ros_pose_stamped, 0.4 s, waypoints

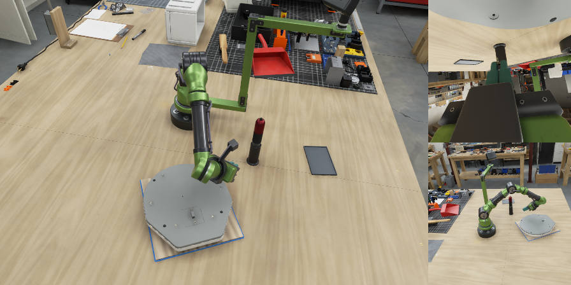R 338 224 109, -69 32 -65, -42 -91 0, 6. Camera 1027 251 896, -71 -10 -70, -18 98 5
pose: {position: {x: 0.3381, y: 0.2243, z: 0.1085}, orientation: {x: -0.886, y: 0.194, z: 0.410, w: 0.092}}
gripper: {position: 0.0058}

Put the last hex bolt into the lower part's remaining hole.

pose: {position: {x: 0.3602, y: 0.1851, z: 0.0870}, orientation: {x: -0.798, y: 0.378, z: 0.423, w: 0.206}}
gripper: {position: 0.0050}
